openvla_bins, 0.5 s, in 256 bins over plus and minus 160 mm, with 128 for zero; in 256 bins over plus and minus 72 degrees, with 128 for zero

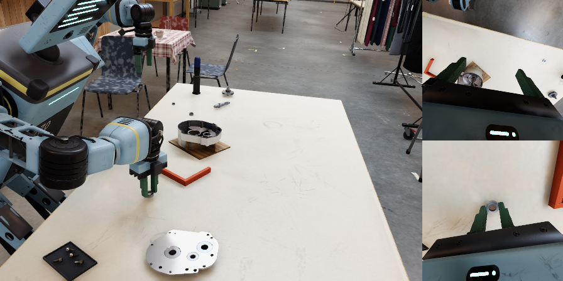R -193 157 1156, -5 90 44, 66 -30 69, 27. L -274 -305 1512, -5 90 44, 19 -42 89, 110. Base. Camera 1446, 5 -90 -44

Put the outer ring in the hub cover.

129 107 118 128 128 128 0 128 128 128 128 128 128 255 128 128 128
